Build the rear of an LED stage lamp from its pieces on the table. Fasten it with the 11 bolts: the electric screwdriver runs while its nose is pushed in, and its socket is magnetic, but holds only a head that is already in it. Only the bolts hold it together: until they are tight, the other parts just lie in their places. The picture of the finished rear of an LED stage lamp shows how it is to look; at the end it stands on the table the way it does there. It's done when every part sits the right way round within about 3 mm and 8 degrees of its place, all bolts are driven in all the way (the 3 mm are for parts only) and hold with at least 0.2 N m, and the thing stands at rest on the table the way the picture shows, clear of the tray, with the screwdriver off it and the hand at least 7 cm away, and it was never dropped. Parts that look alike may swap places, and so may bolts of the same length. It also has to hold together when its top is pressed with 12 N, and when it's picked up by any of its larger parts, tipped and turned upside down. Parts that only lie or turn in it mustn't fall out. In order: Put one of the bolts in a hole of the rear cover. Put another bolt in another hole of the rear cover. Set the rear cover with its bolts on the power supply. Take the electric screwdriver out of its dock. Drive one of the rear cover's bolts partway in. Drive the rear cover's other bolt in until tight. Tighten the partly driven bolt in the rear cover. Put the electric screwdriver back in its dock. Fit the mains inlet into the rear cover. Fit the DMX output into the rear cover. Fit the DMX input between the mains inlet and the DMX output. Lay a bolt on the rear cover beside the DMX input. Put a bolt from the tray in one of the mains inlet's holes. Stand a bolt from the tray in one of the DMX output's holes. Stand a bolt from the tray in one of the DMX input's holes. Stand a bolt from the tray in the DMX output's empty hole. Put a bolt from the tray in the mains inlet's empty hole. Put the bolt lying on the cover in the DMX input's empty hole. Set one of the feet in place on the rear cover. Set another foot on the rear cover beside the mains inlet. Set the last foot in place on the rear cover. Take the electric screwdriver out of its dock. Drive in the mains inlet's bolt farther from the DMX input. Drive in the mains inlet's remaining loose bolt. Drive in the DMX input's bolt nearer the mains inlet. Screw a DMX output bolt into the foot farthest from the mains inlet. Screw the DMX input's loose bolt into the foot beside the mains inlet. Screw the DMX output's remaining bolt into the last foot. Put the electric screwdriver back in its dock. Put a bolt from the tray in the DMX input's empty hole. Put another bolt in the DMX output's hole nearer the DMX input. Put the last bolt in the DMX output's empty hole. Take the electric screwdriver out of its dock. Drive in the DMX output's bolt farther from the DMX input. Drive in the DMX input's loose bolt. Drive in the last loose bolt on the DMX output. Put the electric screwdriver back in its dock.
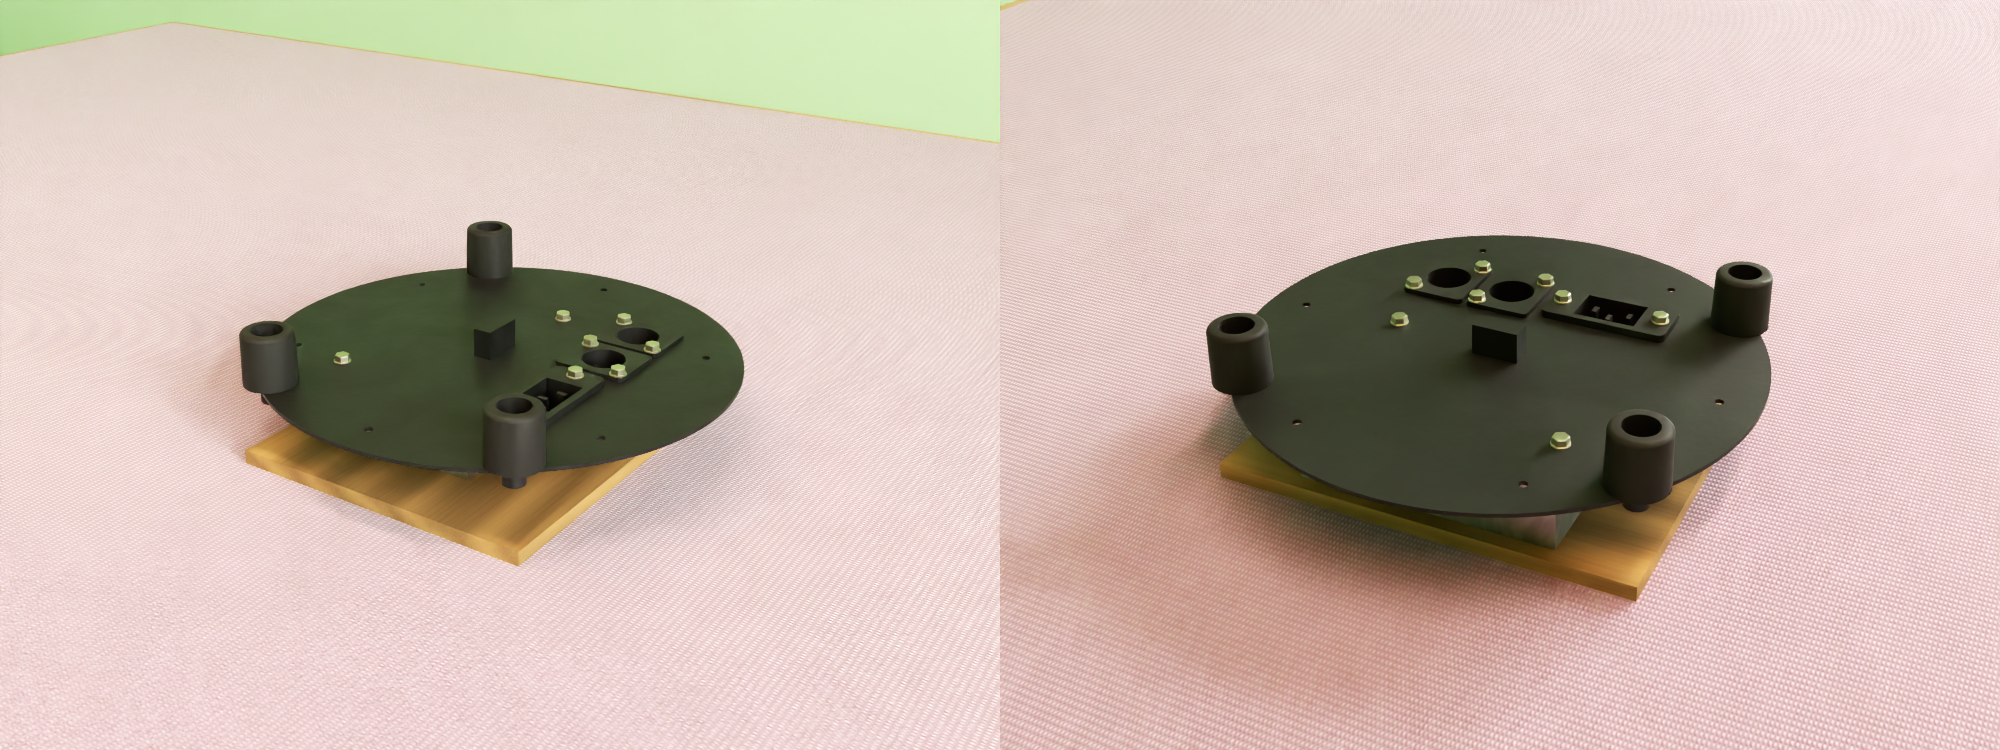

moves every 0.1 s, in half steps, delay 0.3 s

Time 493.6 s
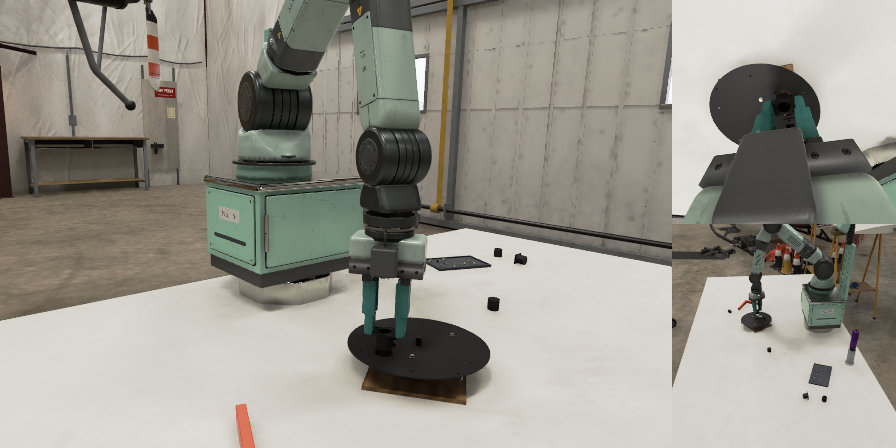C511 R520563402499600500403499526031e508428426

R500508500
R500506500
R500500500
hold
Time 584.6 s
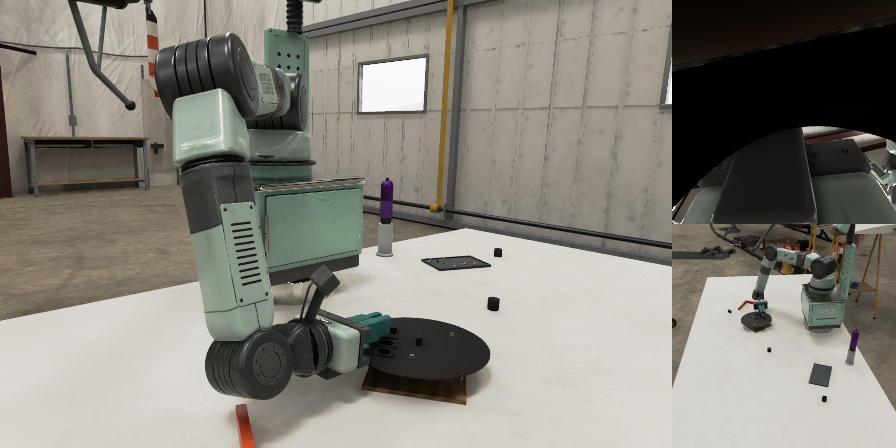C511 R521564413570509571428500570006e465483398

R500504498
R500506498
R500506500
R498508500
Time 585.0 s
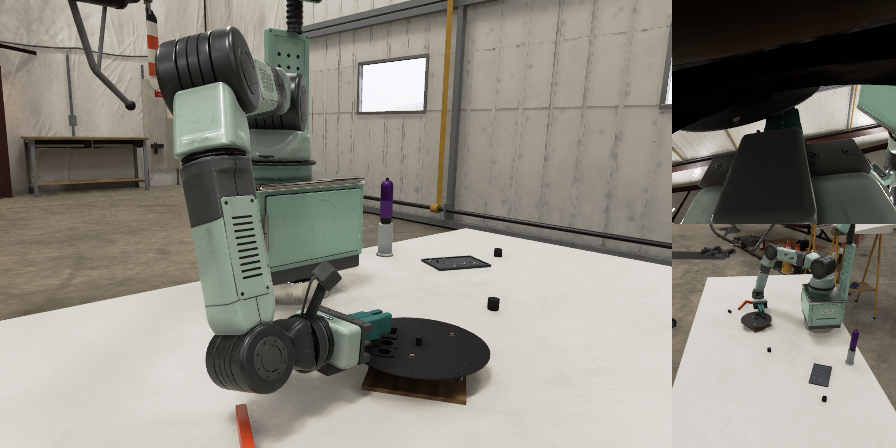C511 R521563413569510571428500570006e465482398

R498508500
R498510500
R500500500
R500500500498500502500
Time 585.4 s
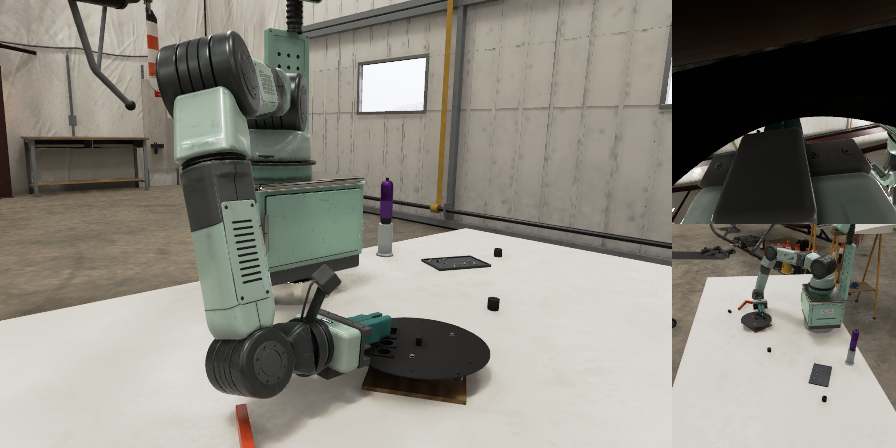C511 R521564413569509571428500570006e465484398

hold
hold
hold
hold
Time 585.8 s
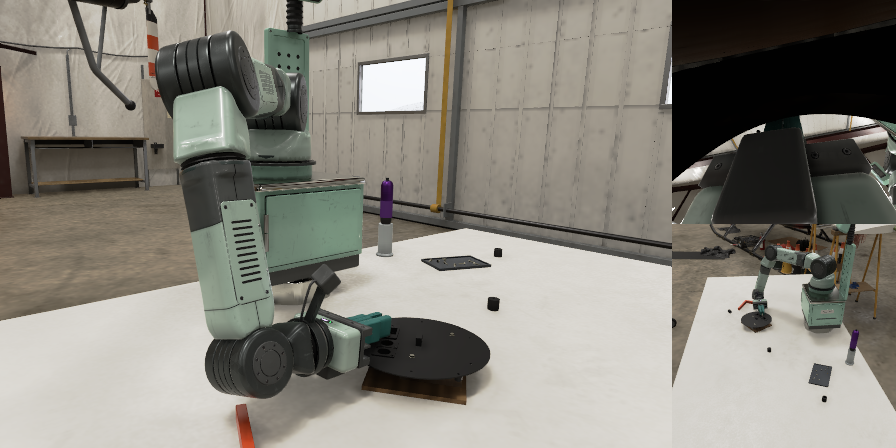C511 R521564413569509571428500570006e465483398

hold
R500498500
R500496500
R498494500
R498494500
R498498500
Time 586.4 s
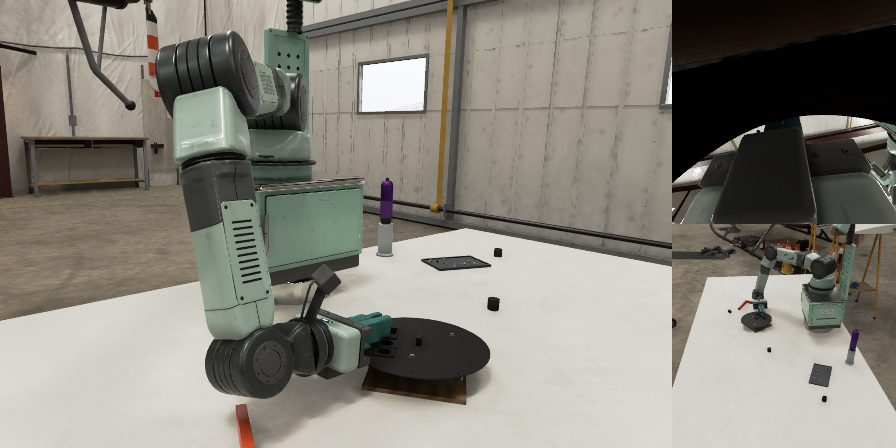C511 R521564413569509571428500570006e465483398

R498502500
R500506500
R500508500
R500506500
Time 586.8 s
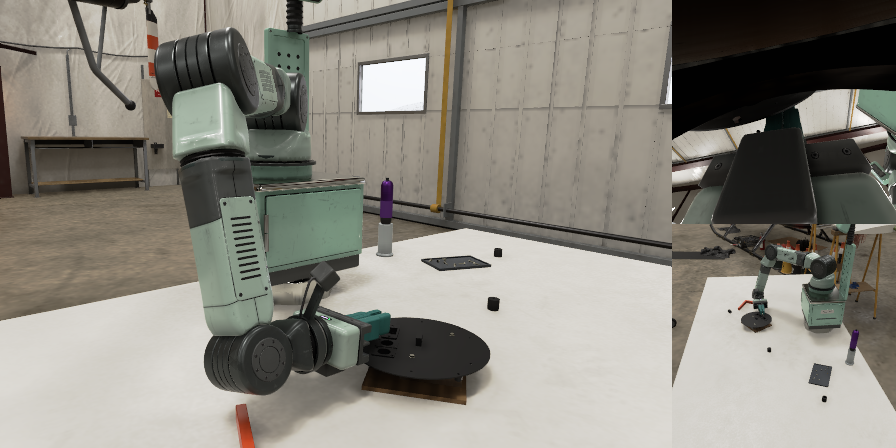C511 R520563413569509571428500570006e465482398

R500506500
R498508500
R500500500500500500500
hold
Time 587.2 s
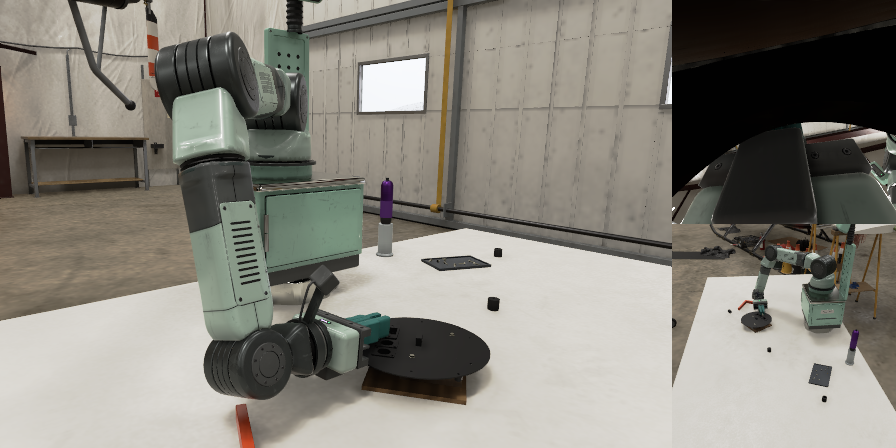C511 R520564413569509571428500570006e465483398

hold
hold
hold
hold
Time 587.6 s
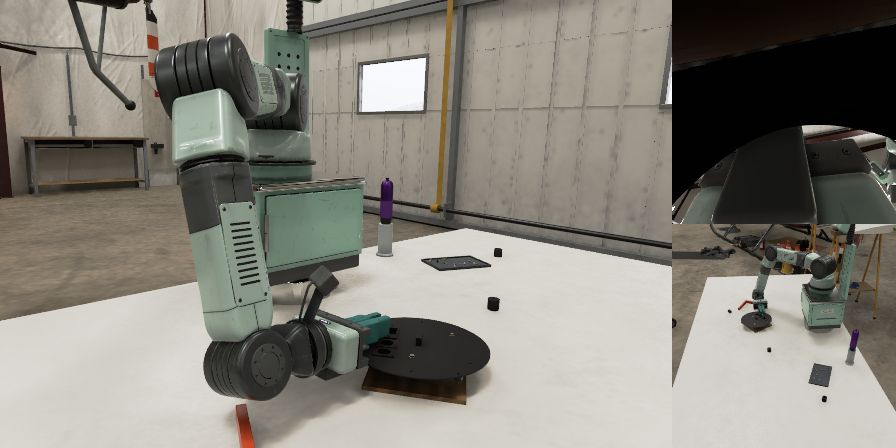C511 R520564413569509571428500570006e465483398

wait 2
R500498500
R498496502
R498494502
R498496502498502502500
hold
R500502500
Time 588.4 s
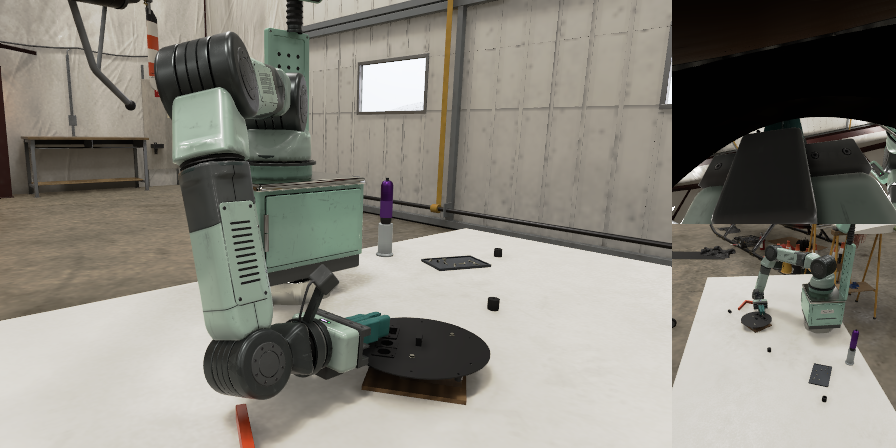C511 R520564413569509571428500570006e464483398

R500506500
R500506500
R500506498
R500506498
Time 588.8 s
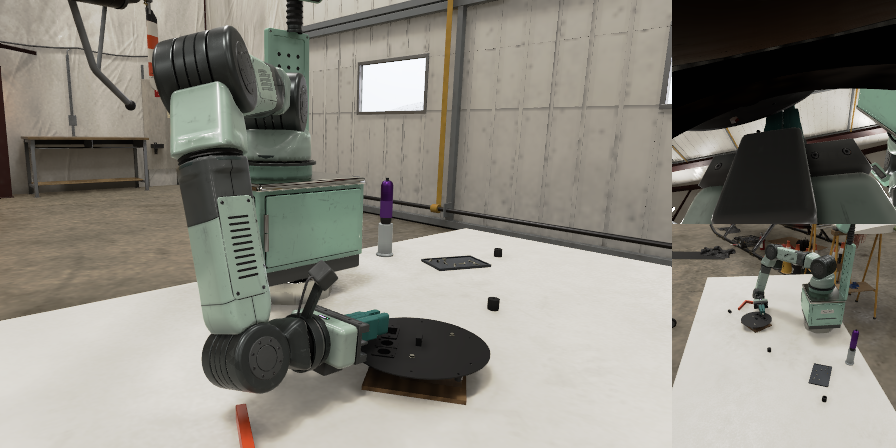C511 R520564413570510571429500570006e464482398

R498508500
R498508500500500500500
R500500500500500500500
hold
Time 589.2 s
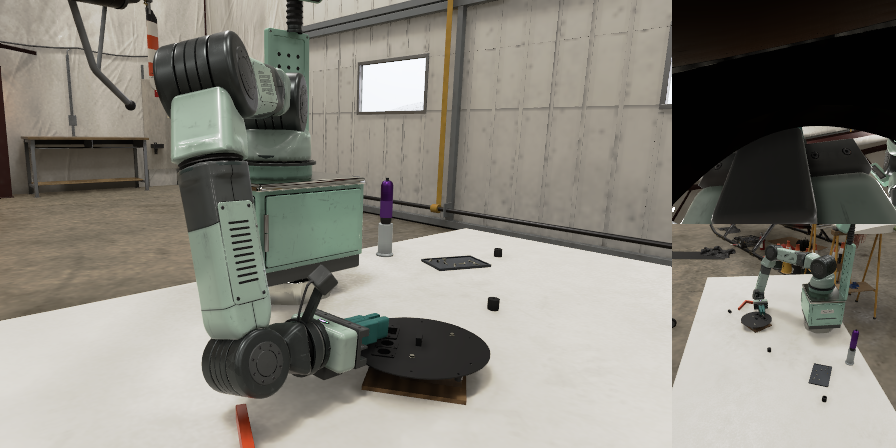C511 R520565413570510571429500570006e464483398

hold
hold
hold
hold
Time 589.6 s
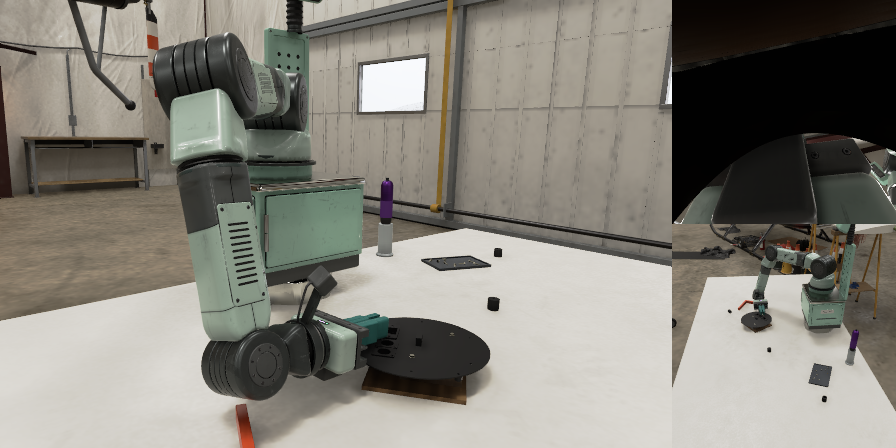C511 R520565413570509571429500570006e464483398

hold
R500500500500500500515
R500500500500500500505
hold
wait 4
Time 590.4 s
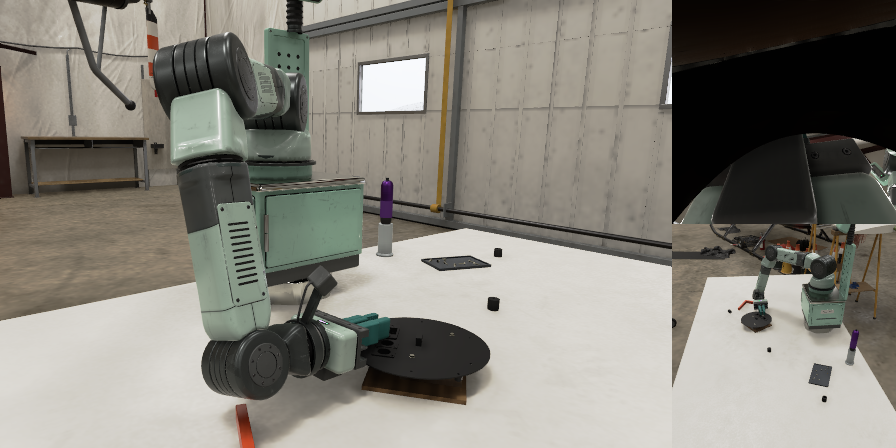C511 R520565413570509571429500570011e464483398

hold
hold
hold
hold
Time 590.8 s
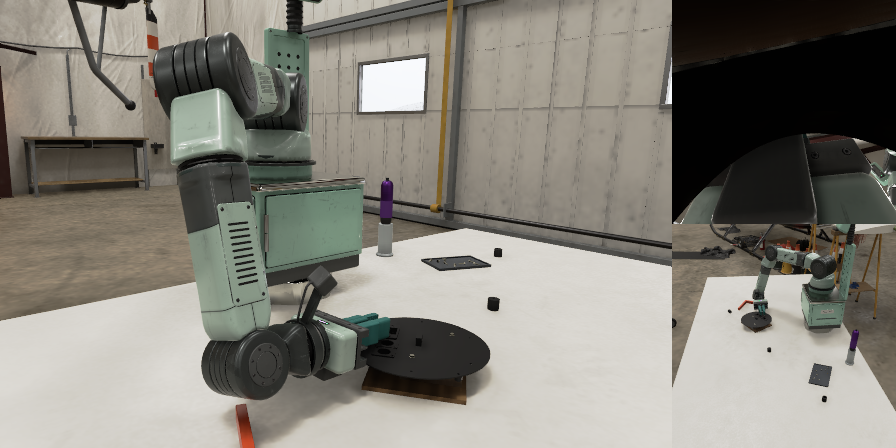C511 R520565413570509571429500570011e464483398

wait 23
R500498500
R500492502
R506484504498498502511
R520476505496494504500
R538474510492488506500
R557478520488482511500
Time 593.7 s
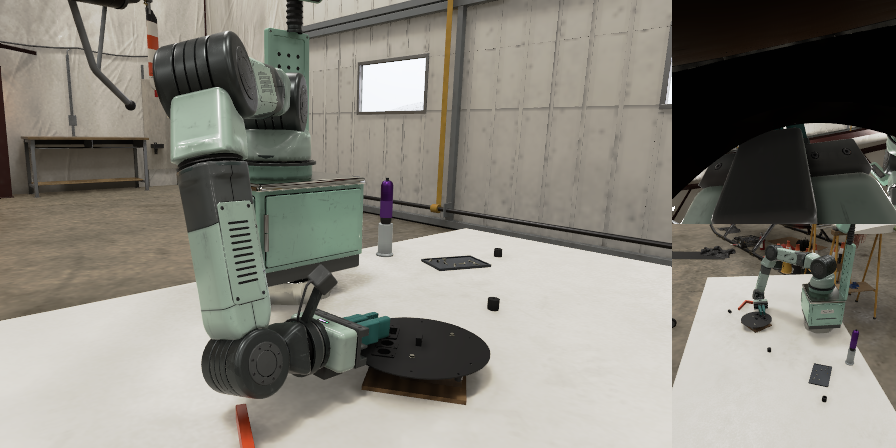C511 R520563413570509571429500570011e464481398

R573484529485478513500
R584490536481474515500
R590494542479474515500
R592496550477472513500
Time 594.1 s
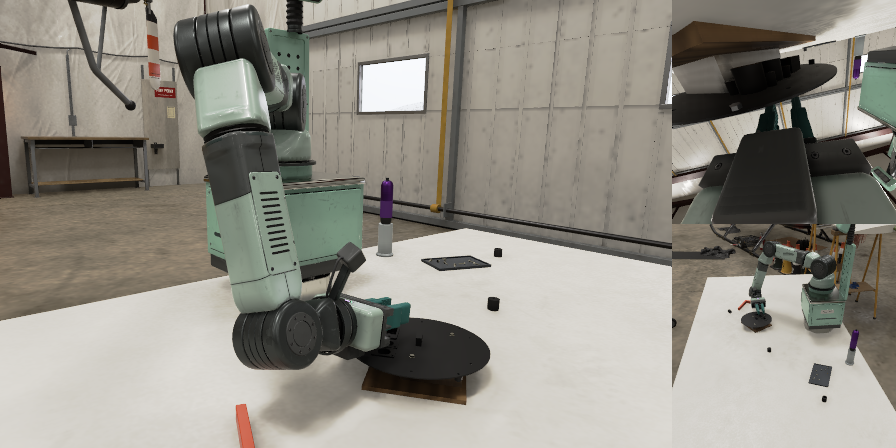C511 R530558416561519577422500562022e477472398

R586498554477472513500
R587498562477472513500
R581500567474472511500
R575502569474474507500
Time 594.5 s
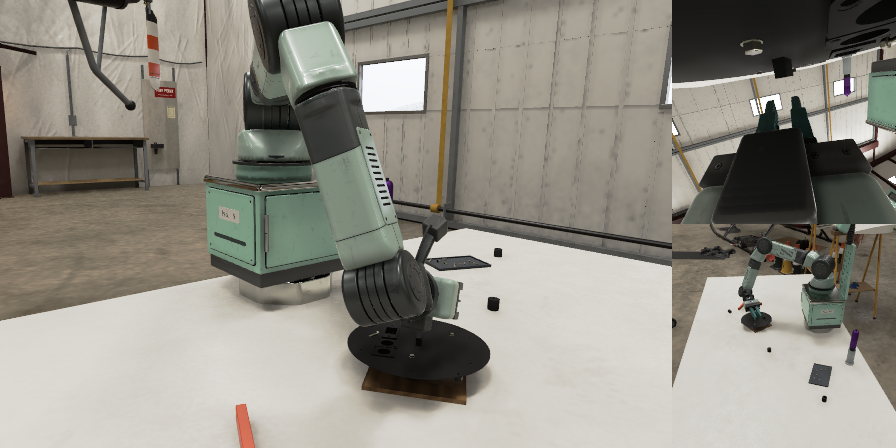C511 R551557428539539583410500543022e498462404

R573502577474472507500
R568502579476474507500
R566502583476474503500
R562506585476474503500
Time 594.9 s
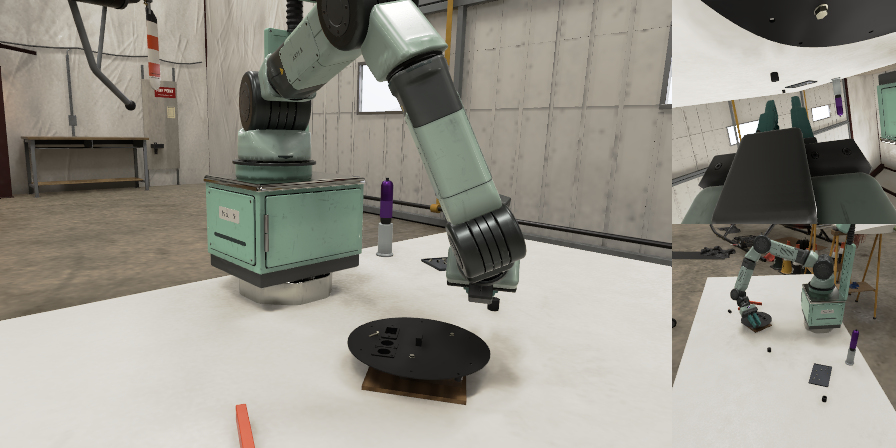C511 R566558441522555581403500526022e518455415

R556506590474474503500
R550506592474474501500
R544506594476474499500
R538508596478476497500
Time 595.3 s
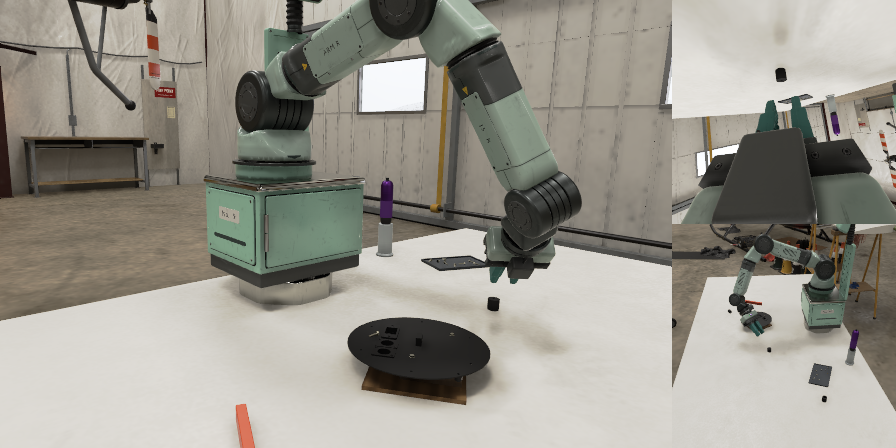C511 R580559459504569572400500506022e535450431

R534508599476476497500
R530510599476476497500
R527510605478474495500
R518512601478476493500
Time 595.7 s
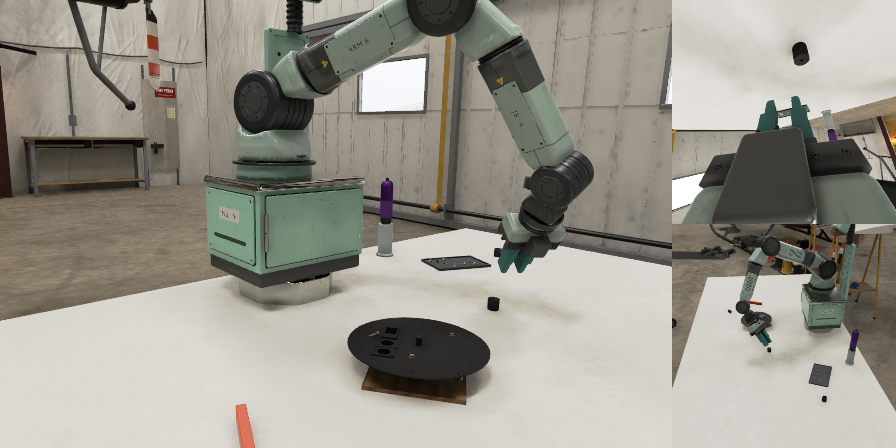C511 R589560479492581558401500487022e547446451

R515512603478476493500
R511512604480476493500
R507512608480476491500
R499514604480478491500
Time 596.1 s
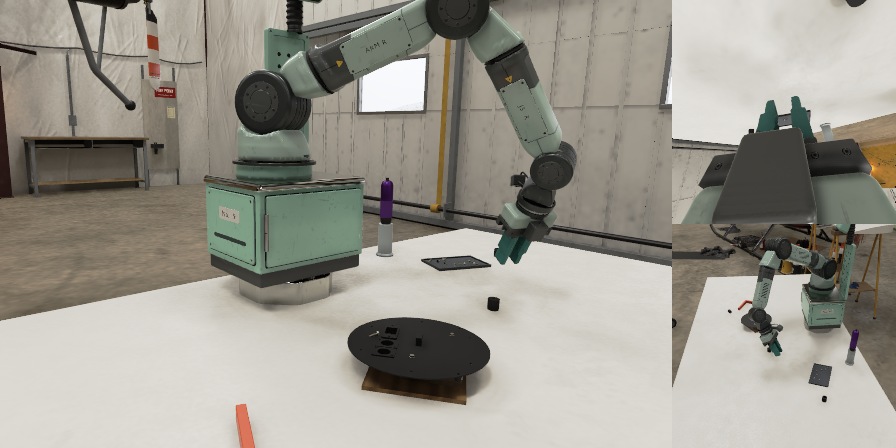C511 R594562501486590541405500469022e554444474

R493514606479476489500
R491516607481476489500
R487516605481478489500
R480520599483478489500
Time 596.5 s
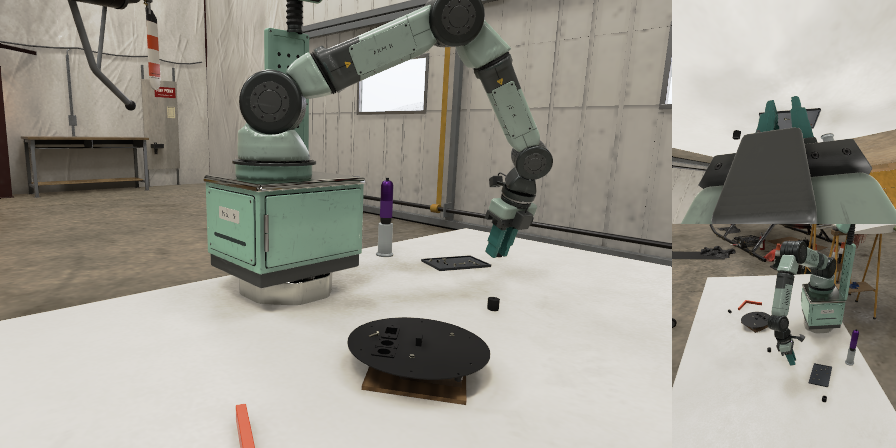C511 R595565524486596525412499453022e555444498

R478522587485480489500
R483522569490486490500
R486520549492490492500
R493516524496494496500
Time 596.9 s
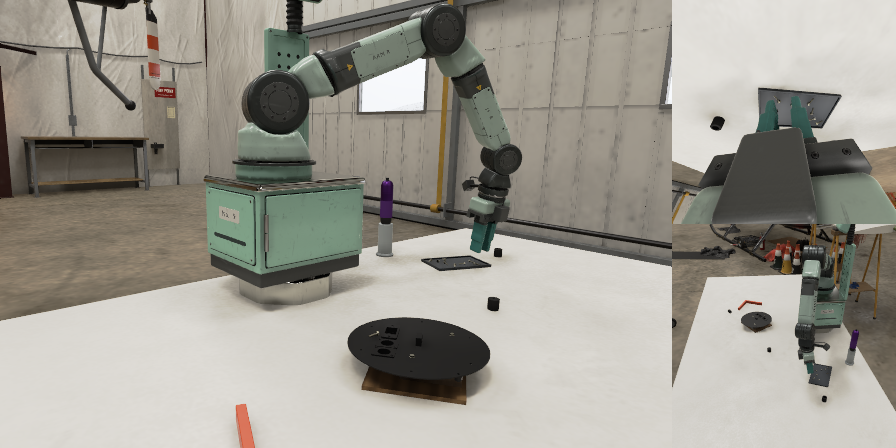C511 R592569546491599510421499438022e551447521

R496508510
R500504502
hold
R500500500
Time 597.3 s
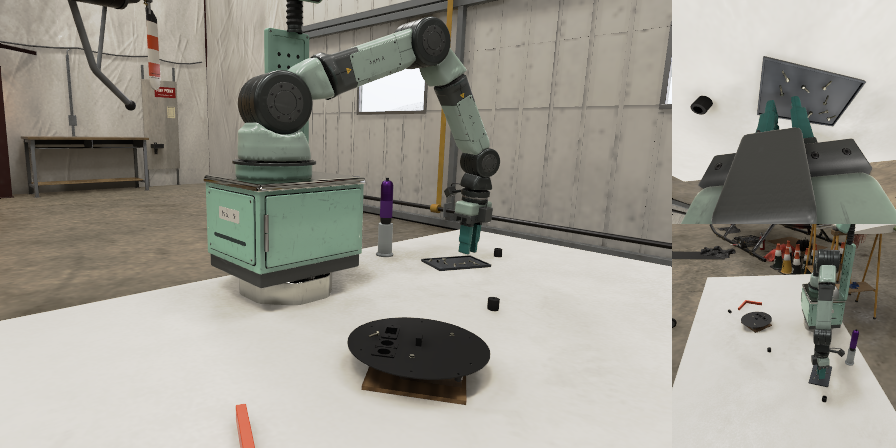C511 R590573555495600505425500433022e548449529

hold
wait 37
R500502500500500498489
R500504500
R500504500
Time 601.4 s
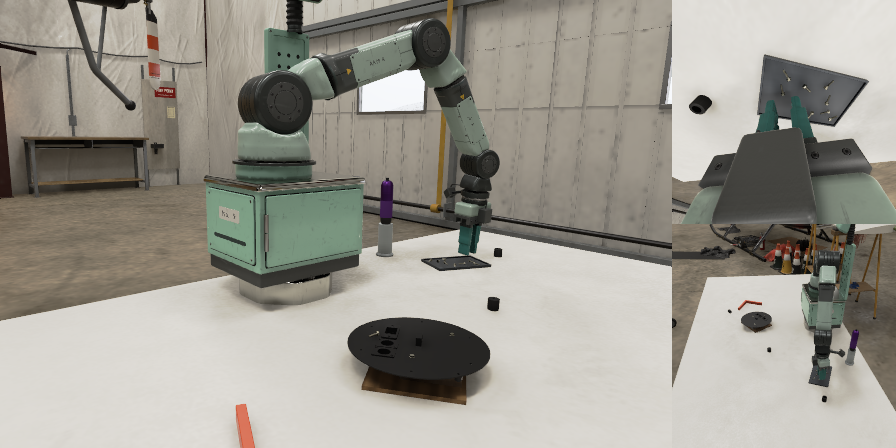C511 R590573555495600505425500433022e548450528

R500508500
R500510500
R500510502
R500508502
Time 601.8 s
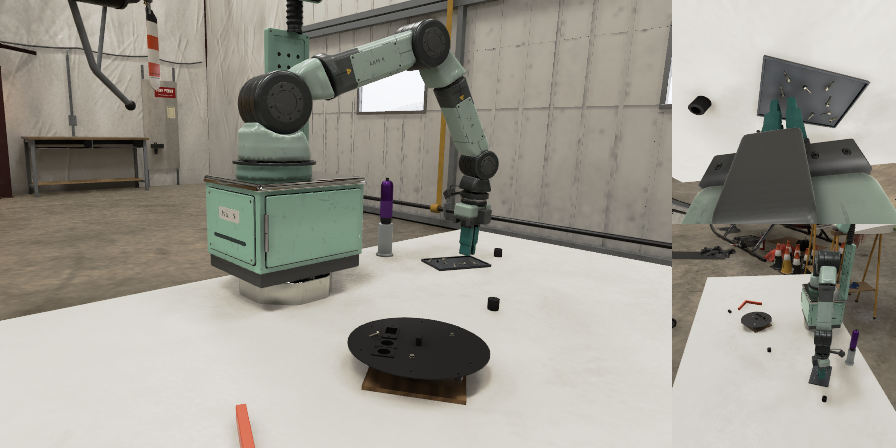C511 R590574555496600505425500433011e548450529

R500510502
R500510500
R500510500
R500508500
